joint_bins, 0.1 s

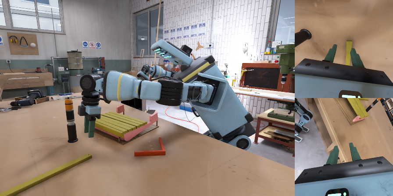R joints 122 77 -71 99 -45 76 -109, 505 -319 948, 12 78 -61, 69 37 62, 34. L joints 141 59 -100 68 -89 89 -129, 611 518 861, 11 7 -99, -67 74 -3, 44. Torso joints 256. Base. Camera 302 1145 1153, 10 -97 -22, -100 -10 0

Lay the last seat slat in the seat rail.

126 128 127 128 128 126 126 80 124 122 123 111 131 125 127 101 132 128 128 128
